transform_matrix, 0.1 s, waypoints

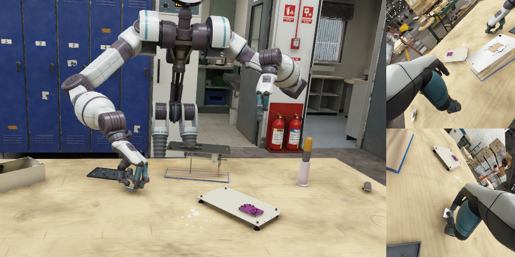R 798 -280 14, 20 -12 -97, 69 72 5, 11, tips 24 35 134, 26 78 136, 8 54 82. L 609 259 261, -7 2 -100, -93 35 7, 63, tips 22 -3 153, 22 -118 155, 8 -54 93. Base. Camera 1966 -312 532, -95 20 -24, 19 98 6
right matrix: -0.695 0.691 0.199 0.798 0.682 0.721 -0.122 -0.280 -0.228 0.051 -0.972 0.014; gripper: 0.011; thumb: 0.024 0.035 0.134; index: 0.026 0.078 0.136; middle: 0.008 0.054 0.082
left matrix: -0.352 -0.934 -0.066 0.609 -0.936 0.351 0.023 0.259 0.002 0.069 -0.998 0.261; gripper: 0.063; thumb: 0.022 -0.003 0.153; index: 0.022 -0.118 0.155; middle: 0.008 -0.054 0.093
base: 0.000 0.000 0.000

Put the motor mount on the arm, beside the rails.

right matrix: -0.665 0.730 0.159 0.798 0.727 0.681 -0.088 -0.280 -0.173 0.057 -0.983 0.020; gripper: 0.000; thumb: 0.024 0.038 0.132; index: 0.027 0.074 0.135
left matrix: -0.168 -0.975 -0.143 0.627 -0.985 0.161 0.055 0.212 -0.030 0.150 -0.988 0.249; gripper: 0.049; thumb: 0.022 -0.014 0.153; index: 0.022 -0.108 0.155
base: 0.001 0.000 0.000
